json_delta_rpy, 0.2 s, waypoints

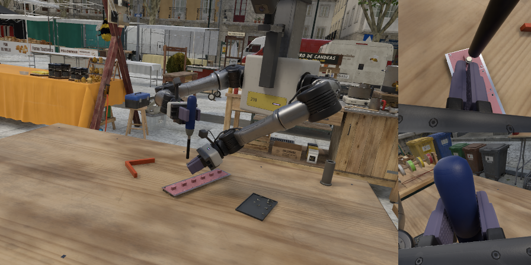R 599 36 293, 27 96 1, 96 -27 0, 31. L 581 39 97, 75 -36 -55, -43 -90 0, 3. Base. Camera 1240 689 501, -69 -66 -28, -71 70 9

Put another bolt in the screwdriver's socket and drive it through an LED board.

{"right": {"position": {"x": -0.9, "y": -3.2, "z": -11.3}, "grip": 0.00}, "left": {"position": {"x": 0.2, "y": 0.0, "z": 0.1}, "grip": 0.06}}
